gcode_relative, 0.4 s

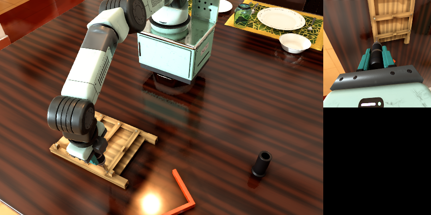R 615 77 180, -24 -11 -97, -97 -8 24, 31. Camera 919 451 813, -61 -34 -71, -49 87 0

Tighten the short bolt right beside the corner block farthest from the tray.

G91 G1 X0.4 Y2.1 Z-4.4 A-0.7 B0.0 C0.4 S0.0
